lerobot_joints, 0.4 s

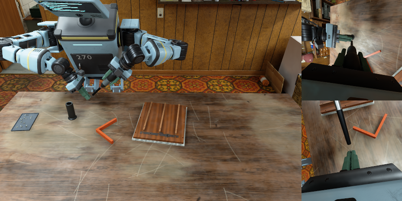R joints 130 26 -105 113 -86 45 1, 442 34 896, 4 52 -85, 100 -9 0, 2. L joints 115 60 -74 112 -57 69 -135, 456 159 1006, -7 -70 -71, 6 71 -70, 36. Torso joints 365. Base. Camera 1488 387 1587, -83 -1 -56, -1 100 0
{"right_j1.pos": 130.2, "right_j2.pos": 25.7, "right_j3.pos": -105.2, "right_j4.pos": 113.2, "right_j5.pos": -86.4, "right_j6.pos": 45.2, "right_j7.pos": 1.4, "right_grip.pos": 2, "left_j1.pos": 115.3, "left_j2.pos": 59.7, "left_j3.pos": -73.6, "left_j4.pos": 112.4, "left_j5.pos": -56.7, "left_j6.pos": 69.1, "left_j7.pos": -135.0, "left_grip.pos": 33, "t1.pos": 364.8, "forward.pos": 0.0, "left.pos": 0.0, "turn_left.pos": 0.0}

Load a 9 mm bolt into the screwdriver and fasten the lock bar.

{"right_j1.pos": 130.5, "right_j2.pos": 25.2, "right_j3.pos": -104.7, "right_j4.pos": 112.9, "right_j5.pos": -85.9, "right_j6.pos": 45.7, "right_j7.pos": 1.6, "right_grip.pos": 0, "left_j1.pos": 115.3, "left_j2.pos": 59.8, "left_j3.pos": -73.6, "left_j4.pos": 112.4, "left_j5.pos": -56.7, "left_j6.pos": 69.1, "left_j7.pos": -135.0, "left_grip.pos": 0, "t1.pos": 364.9, "forward.pos": 0.0, "left.pos": 0.2, "turn_left.pos": 0.0}
